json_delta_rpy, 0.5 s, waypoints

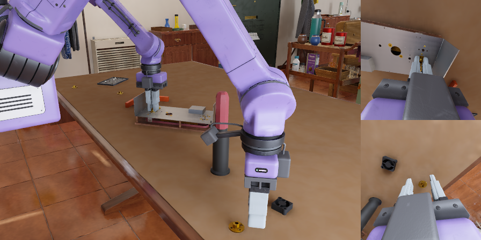R 369 -532 803, 0 0 -100, -68 -73 0, 46. L 479 92 805, 0 0 -100, -64 77 0, 10. Base. Camera 10 -875 1155, 48 80 -35, 85 -52 -2

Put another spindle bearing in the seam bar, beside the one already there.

{"right": {"position": {"x": 0.2, "y": 0.0, "z": 0.1}}, "left": {"position": {"x": 0.1, "y": -0.1, "z": -0.1}, "rotation": {"roll": -0.1, "pitch": 0.0, "yaw": 0.0}, "grip": 0.26}}
